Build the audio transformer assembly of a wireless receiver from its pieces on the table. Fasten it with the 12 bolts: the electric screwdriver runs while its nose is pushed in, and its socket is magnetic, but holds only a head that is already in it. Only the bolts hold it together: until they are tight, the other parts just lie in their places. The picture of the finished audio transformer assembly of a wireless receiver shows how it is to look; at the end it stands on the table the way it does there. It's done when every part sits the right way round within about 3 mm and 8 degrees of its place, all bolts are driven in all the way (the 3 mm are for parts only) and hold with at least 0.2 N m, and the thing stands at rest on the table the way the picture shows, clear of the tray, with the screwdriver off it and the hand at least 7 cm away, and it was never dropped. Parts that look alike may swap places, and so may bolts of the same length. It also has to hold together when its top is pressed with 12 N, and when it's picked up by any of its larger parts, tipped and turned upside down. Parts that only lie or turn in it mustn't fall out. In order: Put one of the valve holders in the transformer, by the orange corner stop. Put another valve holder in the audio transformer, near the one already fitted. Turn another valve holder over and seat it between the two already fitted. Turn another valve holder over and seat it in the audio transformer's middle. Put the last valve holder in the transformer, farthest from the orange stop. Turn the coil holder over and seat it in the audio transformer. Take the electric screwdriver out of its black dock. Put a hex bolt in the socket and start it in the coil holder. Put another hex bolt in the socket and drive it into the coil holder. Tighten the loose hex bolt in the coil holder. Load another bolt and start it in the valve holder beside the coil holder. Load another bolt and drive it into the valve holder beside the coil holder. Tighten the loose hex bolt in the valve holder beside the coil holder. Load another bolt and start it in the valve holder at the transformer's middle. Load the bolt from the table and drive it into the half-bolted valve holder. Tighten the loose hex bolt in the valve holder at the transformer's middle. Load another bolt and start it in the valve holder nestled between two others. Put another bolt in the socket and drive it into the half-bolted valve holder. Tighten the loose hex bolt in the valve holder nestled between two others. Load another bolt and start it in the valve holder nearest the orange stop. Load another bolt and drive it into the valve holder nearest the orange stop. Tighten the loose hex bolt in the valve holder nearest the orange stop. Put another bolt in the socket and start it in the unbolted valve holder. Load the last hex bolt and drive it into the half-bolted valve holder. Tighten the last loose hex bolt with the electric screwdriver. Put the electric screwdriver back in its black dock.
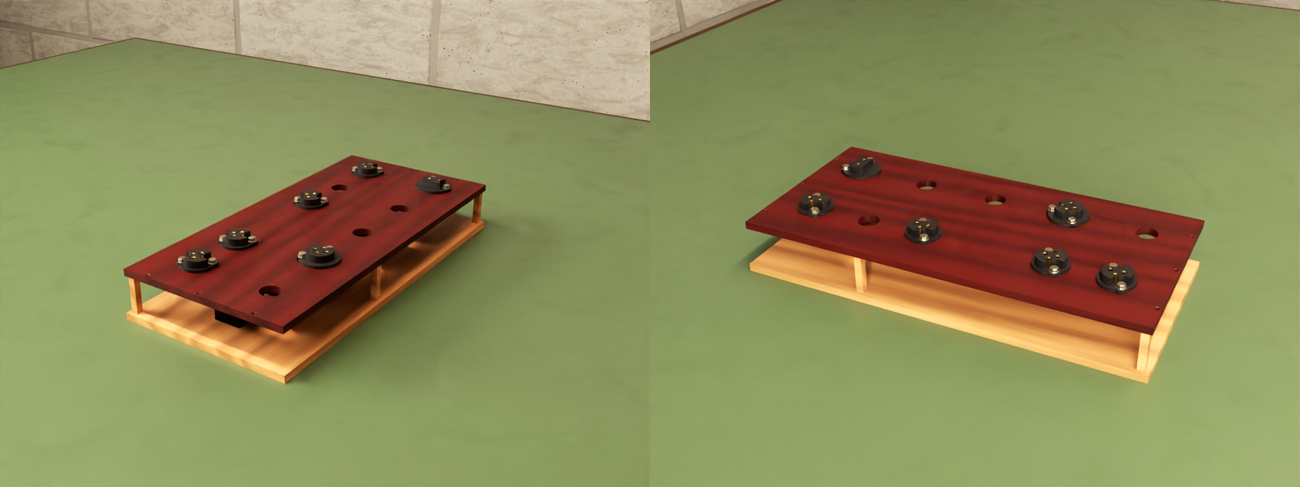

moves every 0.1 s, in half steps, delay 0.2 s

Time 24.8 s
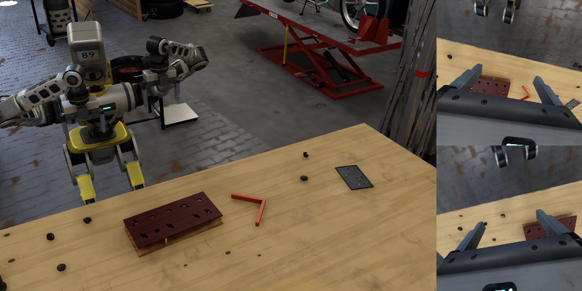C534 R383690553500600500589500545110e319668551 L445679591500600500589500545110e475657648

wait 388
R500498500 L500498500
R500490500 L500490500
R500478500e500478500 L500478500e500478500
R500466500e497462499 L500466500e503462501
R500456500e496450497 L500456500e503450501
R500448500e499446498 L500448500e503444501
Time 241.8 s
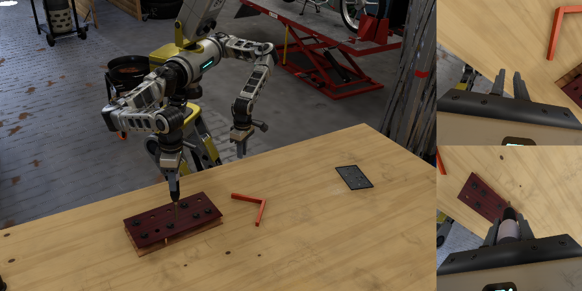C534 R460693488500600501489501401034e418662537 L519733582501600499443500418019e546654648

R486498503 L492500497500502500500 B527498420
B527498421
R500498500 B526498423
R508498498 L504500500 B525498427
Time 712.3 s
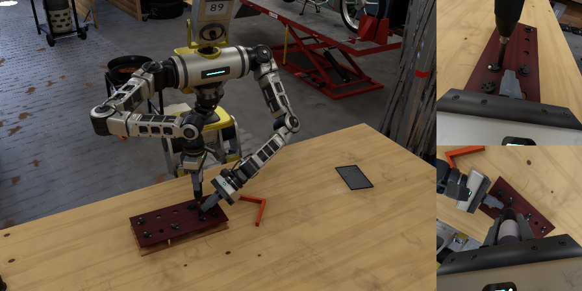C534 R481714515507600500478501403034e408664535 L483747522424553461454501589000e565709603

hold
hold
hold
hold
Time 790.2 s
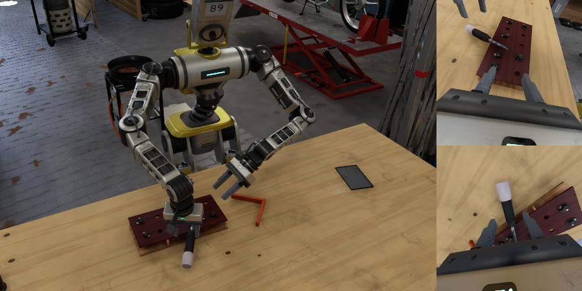C534 R473738481503598518400502509056e430672530 L499734532427558462454500589056e581704609

R499528503 L560454530
R499518503 L548462525
R501508502 L534474519
R500504500 L521486512
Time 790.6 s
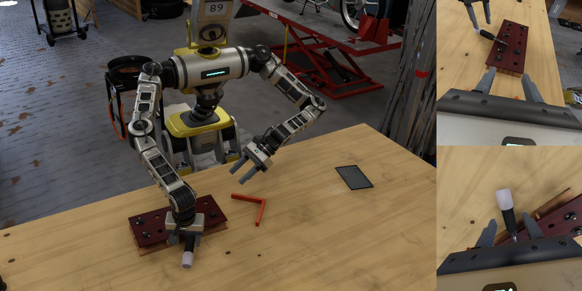C534 R473744480502598518400500509056e436675531 L512724538427558462454500589056e593698618

hold
L502498499
L500500500
hold
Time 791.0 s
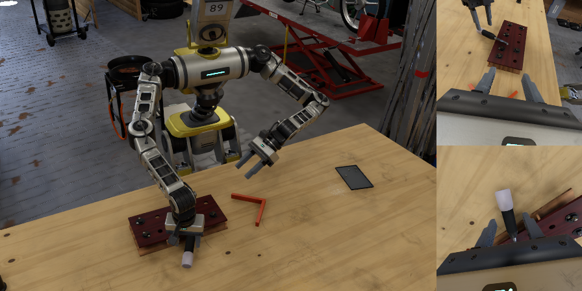C534 R473745480502598518400500509056e436676531 L517721541427557463454500589056e596696622

hold
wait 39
R500502500
R500506500
R503512501
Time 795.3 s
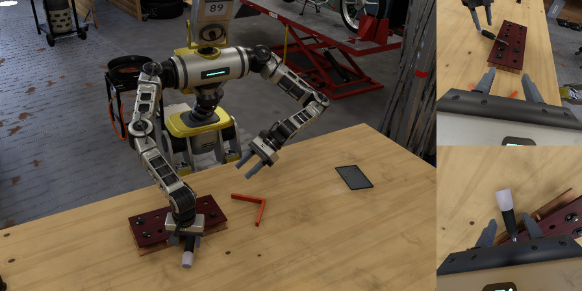C534 R473745480502598518400500509056e436676531 L517721541427557463454500589056e596696622

R504522500
R504528500
R501528502
R500526504
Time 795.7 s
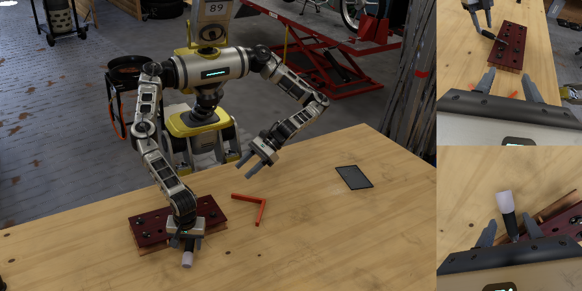C534 R474749480502598518400501509056e438677531 L517721541427557463454500589056e596696622

R498526505
R498522505
R499514503
R500508500
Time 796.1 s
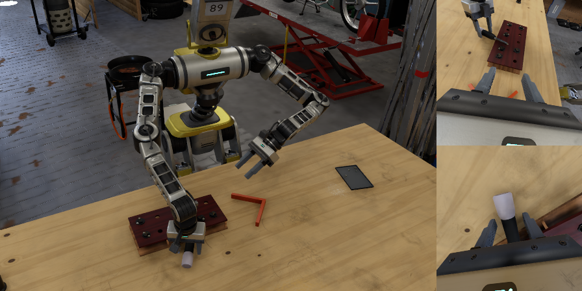C534 R474755481502598518400500509056e440680532 L517721541427557463454500589056e596696622

R500504500
hold
hold
hold
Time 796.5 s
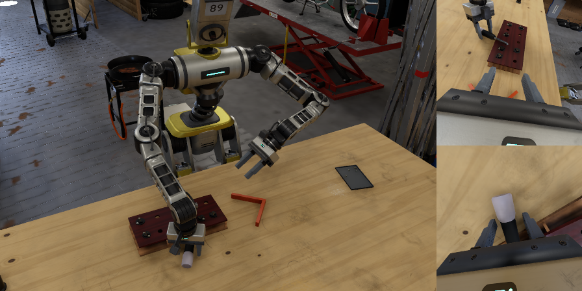C534 R474756481502598518400500509056e440681532 L517721541427557463454500589056e596696622

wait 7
R500500500500500500460
R500500500500500500460
R500500500500500500460
hold
hold
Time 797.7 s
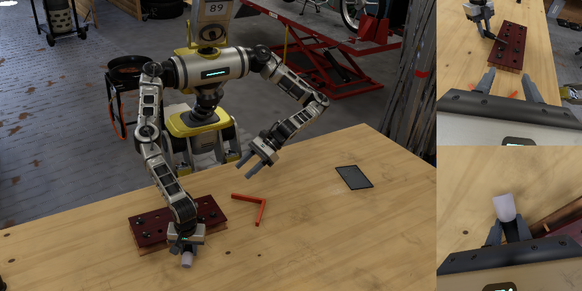C534 R474756481502598518400500509029e440681532 L517721541427557463454500589056e596696622

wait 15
R500498500 L504496503499500503500
R500494500 L509492504497500508500
R502484499 L521484512494502514500
R503474501 L532476520489502523500
R503454501 L546466529485502532500
